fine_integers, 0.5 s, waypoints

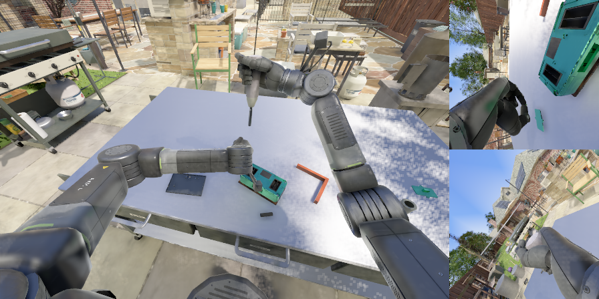R 570 112 436, -39 92 8, 92 39 3, 0, tips 36 65 102, 19 35 72, 5 33 72, -9 28 69, -21 28 68. L 547 95 104, 34 55 -77, -84 54 1, 0, tips 17 -39 106, 19 -53 108, 7 -43 71, -10 -40 64, -21 -39 58. Base. Head 14 42. Camera 107 20 597, 68 17 -71, 23 -97 -2
57042,11194,43572,-8458,-13238,-9505,0,3645,6505,10184,1948,3483,7200,549,3308,7195,-855,2835,6884,-2089,2752,6810,54676,9496,10383,-11991,21894,4456,0,1720,-3923,10629,1904,-5259,10751,664,-4347,7146,-998,-4006,6424,-2118,-3940,5809,0,0,0,2359,7286

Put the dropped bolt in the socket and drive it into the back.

55570,19785,40752,-8600,-13149,-9602,0,3420,7405,9595,2055,4482,5307,465,4299,5719,-1053,4016,5041,-2220,4039,4536,53900,11035,13517,-9290,18879,6347,0,1786,-4001,10603,1917,-5097,10690,660,-4385,7125,-1005,-4055,6377,-2096,-3942,5822,11,-10,-1,2397,7306
